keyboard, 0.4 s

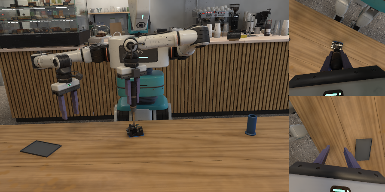R -375 444 1055, 1 100 0, -52 0 -85, 60. L -67 378 1034, -1 100 1, 84 0 54, 30. Base. Camera 552, -1 33 95, 100 4 0

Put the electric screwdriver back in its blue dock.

L> r6 x10
